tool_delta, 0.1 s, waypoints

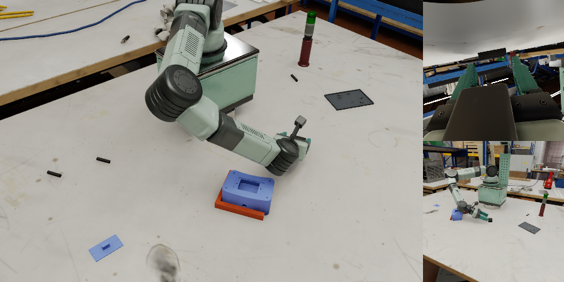R 258 782 923, 37 44 82, -91 0 42, 64. Camera 816, 0 65 76, 100 0 0

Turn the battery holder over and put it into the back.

R501500522500500500500
